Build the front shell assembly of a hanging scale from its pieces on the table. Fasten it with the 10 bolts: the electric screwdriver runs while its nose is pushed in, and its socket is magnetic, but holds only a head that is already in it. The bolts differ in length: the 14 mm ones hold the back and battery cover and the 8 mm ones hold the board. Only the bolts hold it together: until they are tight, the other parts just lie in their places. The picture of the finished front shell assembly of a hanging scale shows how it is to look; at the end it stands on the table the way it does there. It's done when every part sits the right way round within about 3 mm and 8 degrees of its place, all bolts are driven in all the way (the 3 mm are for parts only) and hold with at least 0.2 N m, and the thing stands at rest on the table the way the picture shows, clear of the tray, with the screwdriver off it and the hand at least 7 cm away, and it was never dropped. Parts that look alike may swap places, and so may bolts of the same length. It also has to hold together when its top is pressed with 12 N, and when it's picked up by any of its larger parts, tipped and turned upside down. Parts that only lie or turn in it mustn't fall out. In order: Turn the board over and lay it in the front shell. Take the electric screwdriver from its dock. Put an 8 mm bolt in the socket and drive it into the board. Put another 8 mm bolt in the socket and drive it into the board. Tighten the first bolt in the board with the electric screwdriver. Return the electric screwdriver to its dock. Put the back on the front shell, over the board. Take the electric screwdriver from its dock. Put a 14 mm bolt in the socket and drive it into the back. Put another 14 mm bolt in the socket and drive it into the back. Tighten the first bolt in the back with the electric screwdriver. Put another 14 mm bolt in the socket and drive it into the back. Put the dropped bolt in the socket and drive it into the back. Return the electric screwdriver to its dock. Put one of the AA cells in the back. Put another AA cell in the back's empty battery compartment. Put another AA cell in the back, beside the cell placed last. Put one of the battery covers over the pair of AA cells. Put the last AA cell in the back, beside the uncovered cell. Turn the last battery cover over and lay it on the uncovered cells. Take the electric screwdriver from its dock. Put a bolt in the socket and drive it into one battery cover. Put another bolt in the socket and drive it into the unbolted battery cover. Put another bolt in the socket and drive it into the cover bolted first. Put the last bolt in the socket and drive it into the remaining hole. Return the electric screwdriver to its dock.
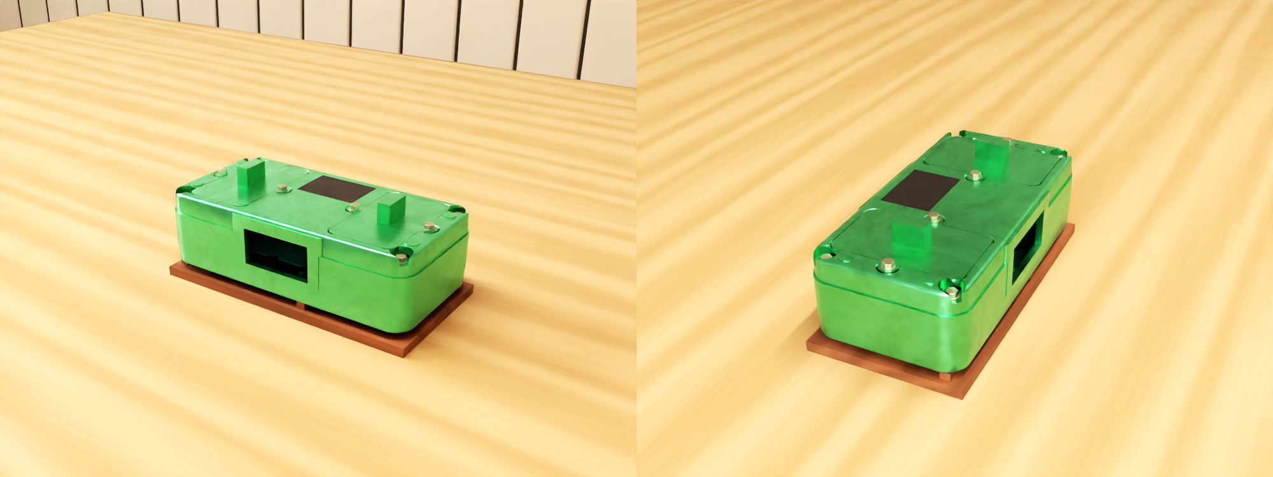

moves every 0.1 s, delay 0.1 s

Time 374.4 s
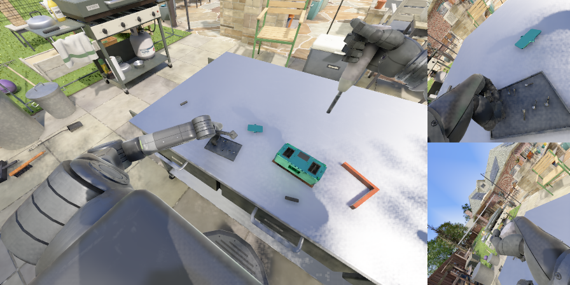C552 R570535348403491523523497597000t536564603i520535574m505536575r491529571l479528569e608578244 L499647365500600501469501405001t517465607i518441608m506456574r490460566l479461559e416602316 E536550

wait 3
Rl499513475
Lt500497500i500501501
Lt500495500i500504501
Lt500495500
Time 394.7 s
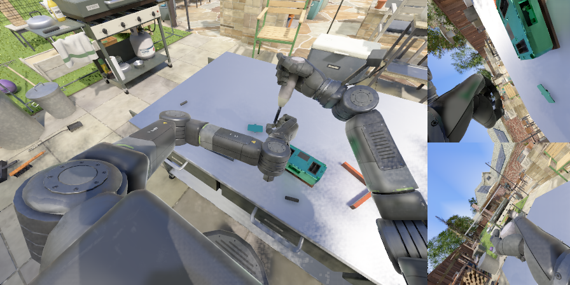C552 R538555357401489512512496599000t536564603i520535574m506534574r491529570l479527569e590591255 L551607350483531593401494484000t518459606i519447608m507456565r490458558l478459553e465591335 E536550

L501498499
Rm499507477 L501498500
hold
L500498499
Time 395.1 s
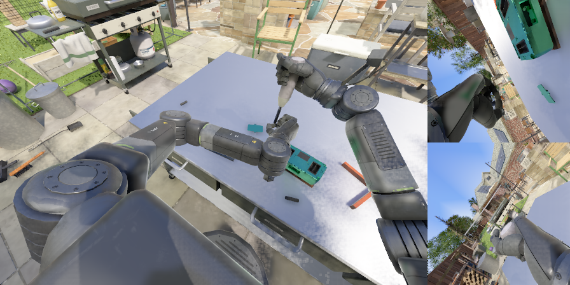C553 R538555357401489512512496599000t536564603i520535574m506534574r491529570l479527569e590591255 L552607350483531593401494484000t518459606i519447608m507456565r490458558l478459553e466591335 E536550

hold
L499497498
hold
Rm498507477
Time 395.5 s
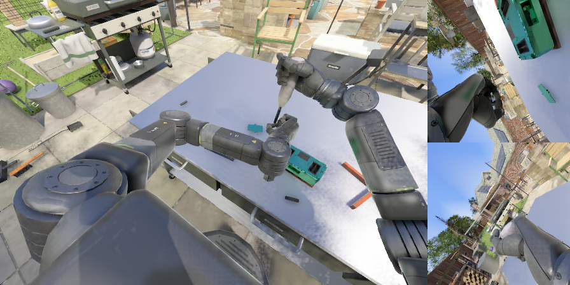C553 R538555357401489512512496599000t536564603i520535574m506534574r491529570l479527569e590591255 L551606350483531593401494484000t518459606i519447608m507456565r490458558l478459553e466591335 E536550

L500499499
hold
hold
L500499499
hold
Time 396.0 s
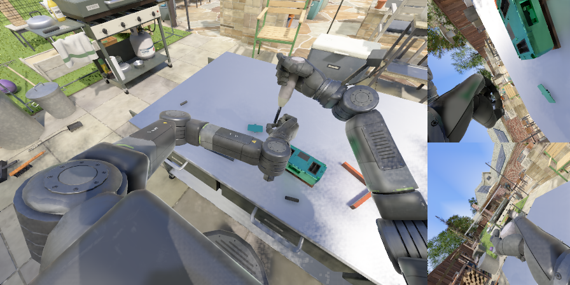C553 R538555357401489512512496599000t536564603i520535574m505534574r491529570l479527569e590591255 L551606350483531593401494484000t518459606i519447608m507456565r490458558l478459553e466591335 E536550

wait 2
L500499499
L500500499
L500501498
Rt497510494i501509478
